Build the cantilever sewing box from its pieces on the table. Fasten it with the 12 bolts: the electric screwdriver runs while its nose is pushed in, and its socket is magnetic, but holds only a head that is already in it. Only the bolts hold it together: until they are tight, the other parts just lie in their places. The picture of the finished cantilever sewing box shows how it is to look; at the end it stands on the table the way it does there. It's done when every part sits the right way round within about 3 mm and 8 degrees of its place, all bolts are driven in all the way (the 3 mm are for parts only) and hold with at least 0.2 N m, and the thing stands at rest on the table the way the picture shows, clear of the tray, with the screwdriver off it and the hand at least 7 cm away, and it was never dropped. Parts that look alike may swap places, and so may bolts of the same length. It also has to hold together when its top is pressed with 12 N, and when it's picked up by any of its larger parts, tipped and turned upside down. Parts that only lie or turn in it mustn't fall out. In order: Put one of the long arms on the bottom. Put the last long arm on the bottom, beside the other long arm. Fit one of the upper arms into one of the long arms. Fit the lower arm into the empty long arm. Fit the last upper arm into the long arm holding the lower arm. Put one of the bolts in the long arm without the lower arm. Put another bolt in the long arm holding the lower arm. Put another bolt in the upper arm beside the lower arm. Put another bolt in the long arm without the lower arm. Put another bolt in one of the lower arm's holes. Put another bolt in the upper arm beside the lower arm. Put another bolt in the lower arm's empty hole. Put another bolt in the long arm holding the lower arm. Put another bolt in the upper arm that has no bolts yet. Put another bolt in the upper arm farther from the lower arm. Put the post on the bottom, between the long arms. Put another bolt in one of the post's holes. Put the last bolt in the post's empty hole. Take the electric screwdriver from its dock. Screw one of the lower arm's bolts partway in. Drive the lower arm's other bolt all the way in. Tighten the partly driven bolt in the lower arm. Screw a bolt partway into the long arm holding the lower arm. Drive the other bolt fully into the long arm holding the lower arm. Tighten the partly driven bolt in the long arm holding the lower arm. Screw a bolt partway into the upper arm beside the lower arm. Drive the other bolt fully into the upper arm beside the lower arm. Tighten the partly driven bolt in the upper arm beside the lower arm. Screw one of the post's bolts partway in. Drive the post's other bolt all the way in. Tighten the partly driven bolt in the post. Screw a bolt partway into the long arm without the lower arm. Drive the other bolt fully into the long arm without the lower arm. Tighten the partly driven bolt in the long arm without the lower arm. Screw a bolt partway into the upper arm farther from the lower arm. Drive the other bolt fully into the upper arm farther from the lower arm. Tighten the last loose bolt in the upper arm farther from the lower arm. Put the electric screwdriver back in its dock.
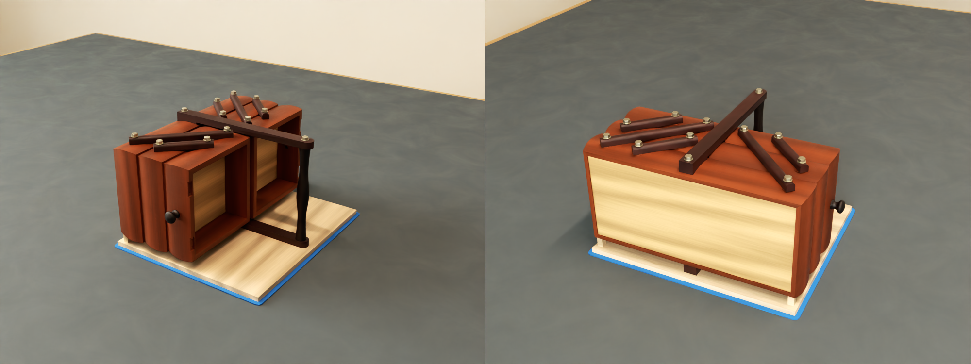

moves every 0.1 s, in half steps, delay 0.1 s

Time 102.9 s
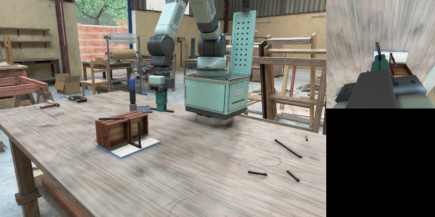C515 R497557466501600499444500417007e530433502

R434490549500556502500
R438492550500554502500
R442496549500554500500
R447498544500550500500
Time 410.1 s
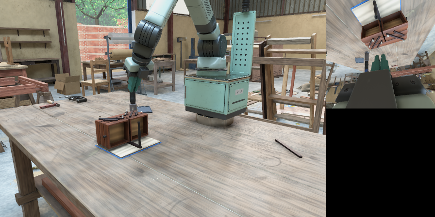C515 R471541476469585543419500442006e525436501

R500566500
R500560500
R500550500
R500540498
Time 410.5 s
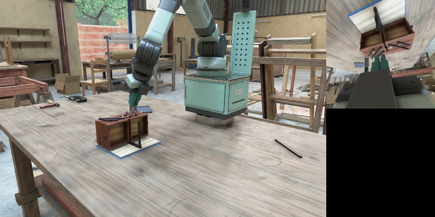C515 R471555476469585543419500442006e522444495

R500532500
R500524500
R500516500
R500510500
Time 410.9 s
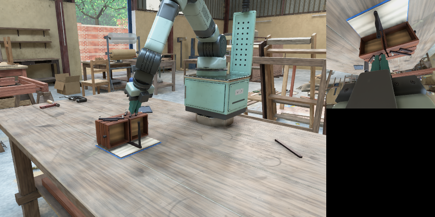C515 R471561476469585543419500442006e520448492

R500504500
hold
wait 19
R497502503
R493504506
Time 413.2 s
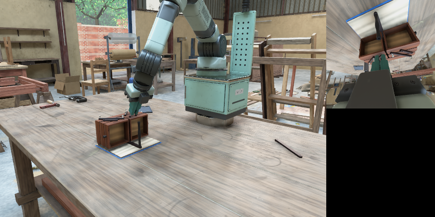C515 R471562476469585543419500442006e520449492

R492504508
R494504508
R494506508
R494506508
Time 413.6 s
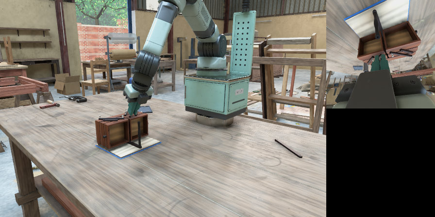C515 R469563478469585543419500442006e519449492

R495506505
R497506503
hold
R500502500
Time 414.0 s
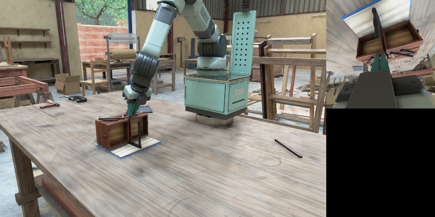C515 R468564479469585543419500442006e518450492

R500502500
R500504500
hold
R500502500
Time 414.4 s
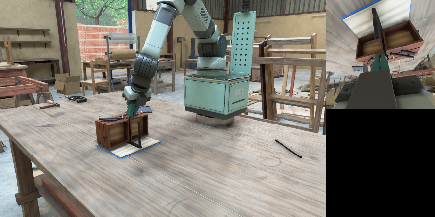C515 R468565479469585543419500442006e518451492

R500502500
hold
R500504500
R500504500
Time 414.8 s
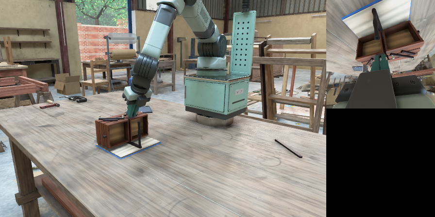C515 R468565479469585543419500442006e518451492

R500506500
R500504500
hold
R500500500
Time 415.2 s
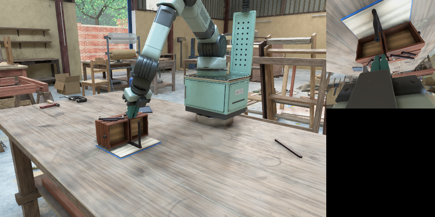C515 R468566479469585543419500442006e518452491

hold
hold
hold
hold
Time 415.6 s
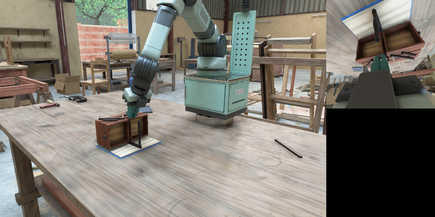C515 R468566479469585543419500442006e518452491

hold
hold
hold
hold
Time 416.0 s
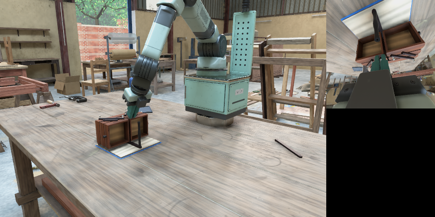C515 R468566479469585543419500442006e518452491

hold
hold
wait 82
R500500500500500500506
hold
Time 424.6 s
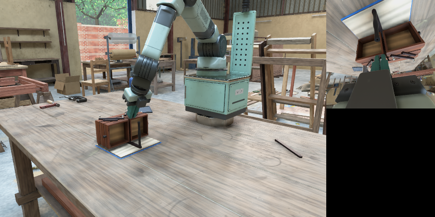C515 R468566479469585543419500442006e518452491

hold
hold
hold
R500490500
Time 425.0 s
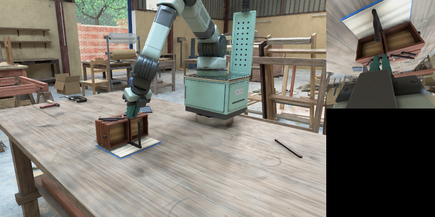C515 R468566479469585543419500442012e518452491

R500476500
R504466516495496495500
R511464538489492490500
R518468566484486485500
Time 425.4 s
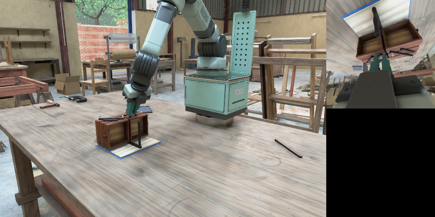C515 R468562480469586542419500441012e519448494

R525478587479480480500
R530484600476478479500
R536484598476480477500
R539480595478480477500
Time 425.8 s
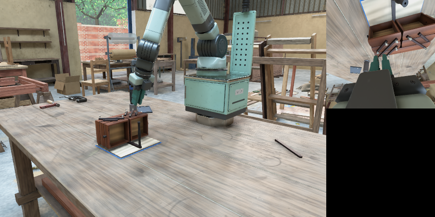C515 R473557497476594525428500431012e518433512

R544476598479480474500
R544474588482480476500
R542474582482482476500
R543474578484482475500
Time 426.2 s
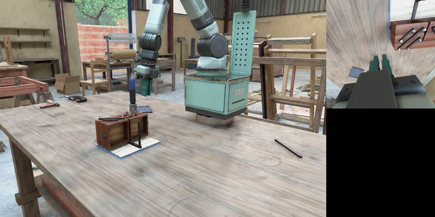C515 R482552516490599508439500421012e518422537

R545474576486482475500
R547474575485480473500
R549474585484478467500e524494591
R549476593483476463500
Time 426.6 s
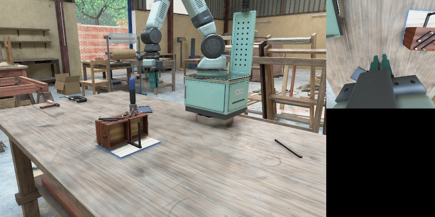C515 R491546533507600496450500413012e521418560

R541488601482472459500
R530504608483470455500
R511524606485470454500
R492538596490472459500
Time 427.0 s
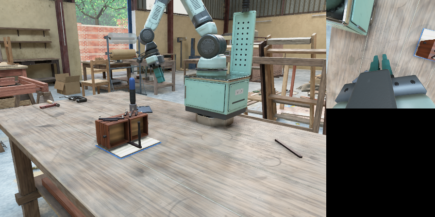C515 R500544553536593488468500405012e520421578

R476554590494476465500
R464566583497480470500e414604562
R454572575498484474500e424614560
R451570569499486480500e437614554
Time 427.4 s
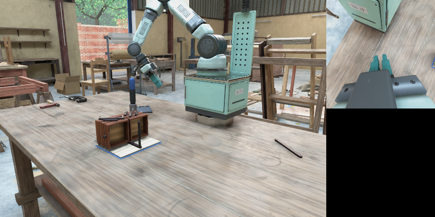C515 R496554572560579490485499401012e504440593

R450572566500486482500e448614548
R452570559503488485500
R459564551503490487500e465598525
R462560546502492489500
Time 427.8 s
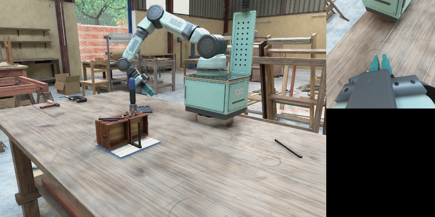C515 R486568585571570494494498400012e492463603

R469558540502494491500e476584512
R474554529502494493500
R484554518
R492548508
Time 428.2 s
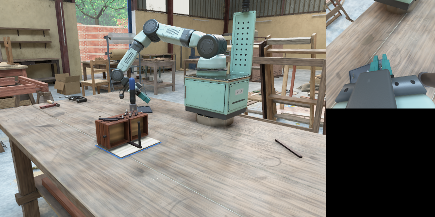C515 R479580593576564498498499400012e487480606

R497540503
R500532500
R500522500
R500516500
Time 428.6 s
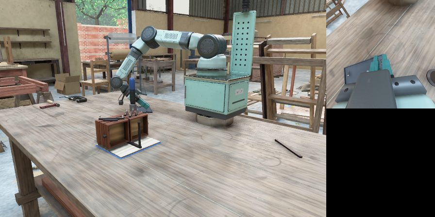C515 R478588594577564499499499400012e485488605

R499508502
R499504504
R499500506
R499500506
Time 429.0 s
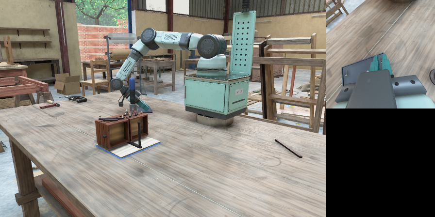C515 R478590595577564499499500400012e485490605

R499500506
R501500506
R501500506
hold
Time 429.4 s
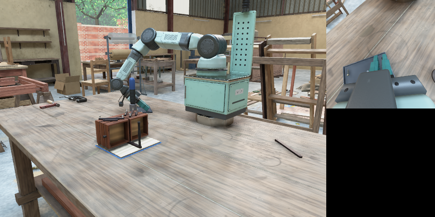C515 R478590596577564499499500400012e485490605

R500492502500500502500
R500484498499502506500
R499482496500506516500
R501488496502510526500
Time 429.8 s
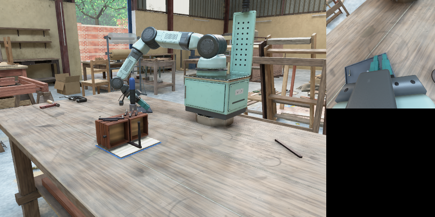C515 R478589596575566498498500400012e486488606

R503492497503512530500
R501494498503512528500
R501494498502510524500
R501496498501508520500
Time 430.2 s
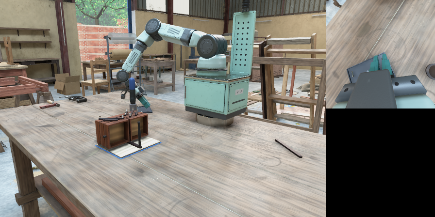C515 R479587596561579495490501400012e492476610

R500496500500506518500
R500496500499506515500
R500498500500504510500
R500500498502502508500
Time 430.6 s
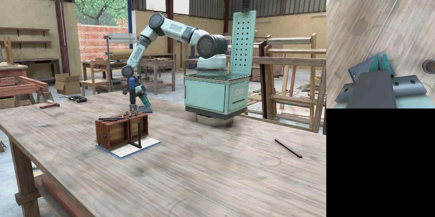C515 R479586595550587492485500401012e496469613

R500500498501502504500
hold
hold
hold
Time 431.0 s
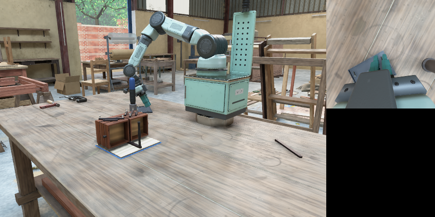C515 R479586595546588492484500401012e497468613

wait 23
R500500500499498496500
R500502500500496490500
R500504500497492480500
R502506500498490474500
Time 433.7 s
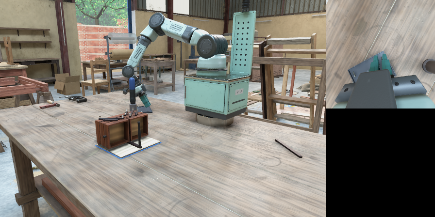C515 R479586595551586493486500401012e496469612

R502508500499488469500
R500508500499488469500
R498506500498490474500
R498506500498492476500
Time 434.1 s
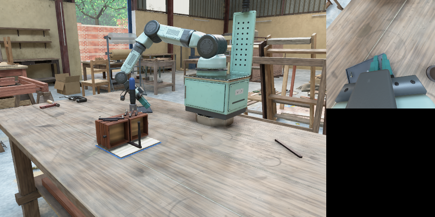C515 R479588595568573496494500400012e489480609

R500510500498494482500
R500518500499496488500
R500516500501498494500
R500512500
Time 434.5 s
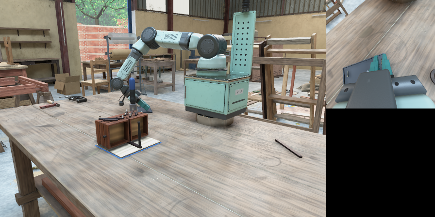C515 R479590595577564498498499400012e485489605

R500508500
R500506500
R500504500
hold
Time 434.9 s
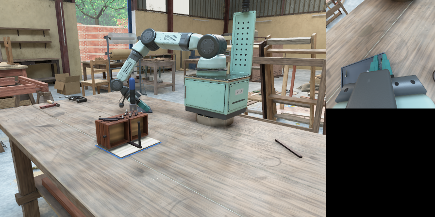C515 R479592595577564498498500400012e485491605

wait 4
R500500500500500500496
hold
R500500500500500500497
hold
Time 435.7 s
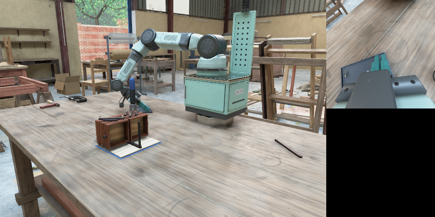C515 R479592595577564498498500400007e485491605

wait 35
R500490500
R500476500
R508460492500502502500
R522448480499504504500
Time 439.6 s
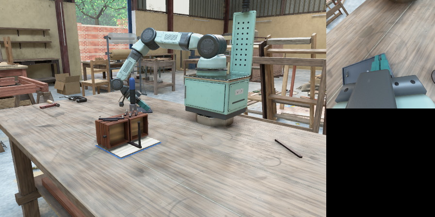C515 R479590595577564498498500400007e485489605

R540448462500506508500e528426516
R558454443500510510500
R568462432501512512500
R568466432501512514500
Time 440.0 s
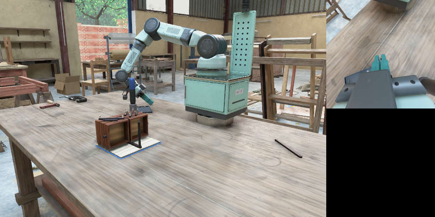C515 R487579587573568495494500400007e490474607

R567466428502514516500
R562464423502518518500
R550464416503522522500
R538464411507526527500
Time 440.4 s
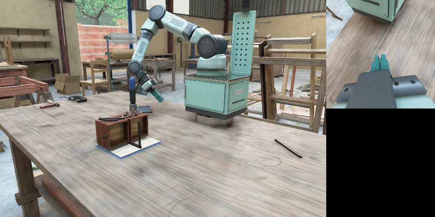C515 R500572572564576490484500401007e497458605

R518466403510532533500
R497468402510534535500
R480470398513536538500
R465474399517536537500
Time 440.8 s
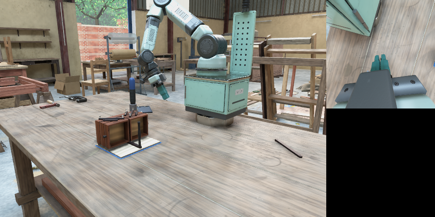C515 R505565553543589484463501407007e503441594

R454476402519536535500
R447480408520534532500
R446482412520532530500
R442482411521530528500
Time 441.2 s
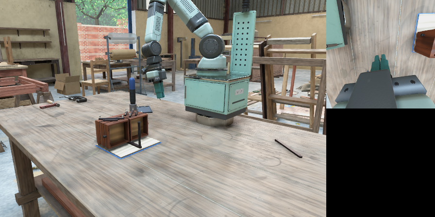C515 R496560533515598491441502419007e506428566

R440482412521530526500
R442484411522528523500
R445486410522526522500
R447488410523524517500
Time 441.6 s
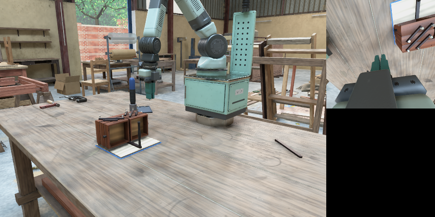C515 R484557515496600505425501434007e512425538

R448490412522524515500
R450492413522524515500
R452492413522522515500
R454492412522522513500
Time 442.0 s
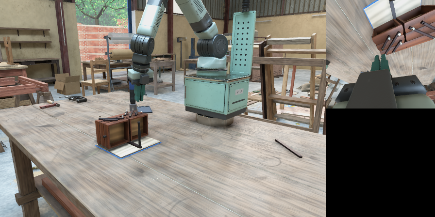C515 R473554496488597523414501449007e513432518

R457492414521520511500
R458494422518518508500
R462496429516516506500
R468498436514514507500
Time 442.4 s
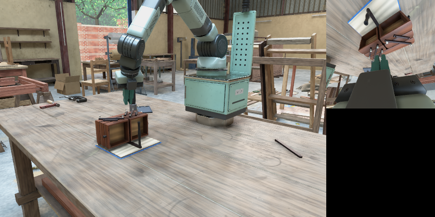C515 R464553478485591539407501462007e511445503

R471504441512510507500
R475510448512510505500
R484522467
R493534481504504501500
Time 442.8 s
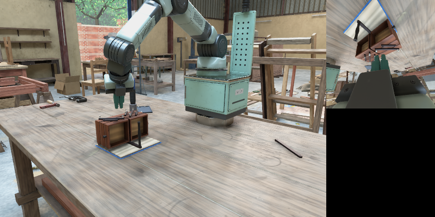C515 R458553466486586549404501471007e509461492

R495534497
R498530500
R498520500
R500514500
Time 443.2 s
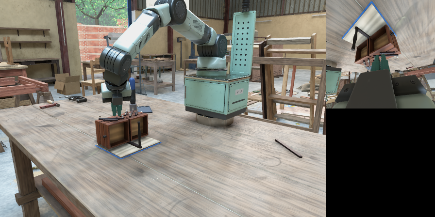C515 R457560463486585551404501473007e508468489

R500508500
hold
hold
hold
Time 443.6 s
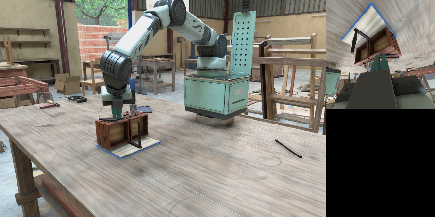C515 R457562463486585551404501473007e507470489

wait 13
R499502502
R498504507
R495506512
R495504512
R496504509
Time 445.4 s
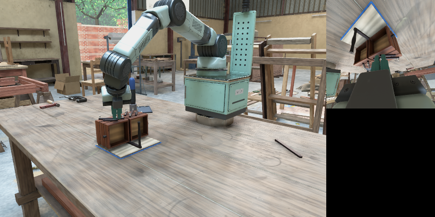C515 R457563465486585551404501473007e507469489

R496506509
R498508507
R499506504
R500504500
